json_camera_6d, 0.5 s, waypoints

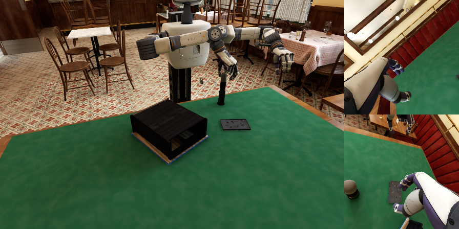R 286 -206 1072, -6 80 59, 89 31 -33, 43, tips 15 18 124, 23 76 125, 6 76 125, -10 40 66, -21 39 59. L 576 -228 1062, 6 100 6, -1 -6 100, 57, tips 15 -10 124, 24 -83 125, 6 -83 125, -10 -40 66, -21 -39 60. Base. Camera 1441, -4 -83 -55
{"right": {"position": [0.286, -0.206, 1.072], "rotation": [0.443, -0.511, 0.737, 0.895, 0.306, -0.326], "gripper": 0.043, "thumb": [0.015, 0.018, 0.124], "index": [0.023, 0.076, 0.125], "middle": [0.006, 0.076, 0.125], "ring": [-0.010, 0.040, 0.066], "little": [-0.021, 0.039, 0.059]}, "left": {"position": [0.576, -0.228, 1.062], "rotation": [-0.998, 0.059, -0.006, -0.009, -0.062, 0.998], "gripper": 0.057, "thumb": [0.015, -0.010, 0.124], "index": [0.024, -0.083, 0.125], "middle": [0.006, -0.083, 0.125], "ring": [-0.010, -0.040, 0.066], "little": [-0.021, -0.039, 0.060]}, "base": [0.000, 0.000, 0.000]}

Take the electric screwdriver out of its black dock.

{"right": {"position": [0.311, -0.291, 1.167], "rotation": [0.224, -0.552, 0.803, 0.975, 0.131, -0.181], "gripper": 0.043, "thumb": [0.015, 0.018, 0.124], "index": [0.023, 0.076, 0.125], "middle": [0.006, 0.076, 0.126], "ring": [-0.010, 0.040, 0.066], "little": [-0.021, 0.039, 0.060]}, "left": {"position": [0.576, -0.228, 1.062], "rotation": [-0.998, 0.058, -0.004, -0.008, -0.061, 0.998], "gripper": 0.057, "thumb": [0.015, -0.010, 0.124], "index": [0.024, -0.082, 0.125], "middle": [0.006, -0.083, 0.125], "ring": [-0.010, -0.040, 0.066], "little": [-0.021, -0.039, 0.059]}, "base": [0.000, 0.000, 0.000]}
